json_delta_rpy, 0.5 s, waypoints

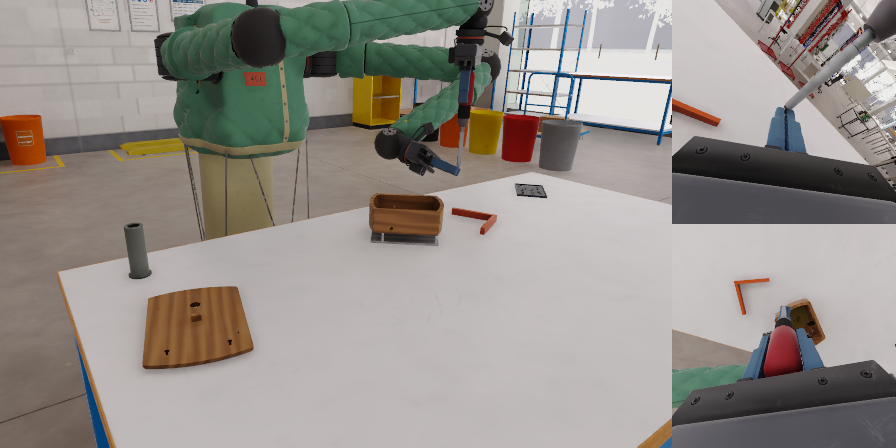R 743 239 363, 0 0 -100, 55 -83 0, 35. L 736 233 179, 95 24 -20, 30 -83 46, 2. Camera 1578 -705 477, -78 53 -34, 56 83 1

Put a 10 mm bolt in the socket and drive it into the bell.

{"right": {"position": {"x": 0.1, "y": 0.1, "z": 0.8}, "grip": 0.01}, "left": {"position": {"x": 1.0, "y": -1.5, "z": 3.1}, "rotation": {"roll": 8.1, "pitch": 2.8, "yaw": 0.3}, "grip": 0.00}}
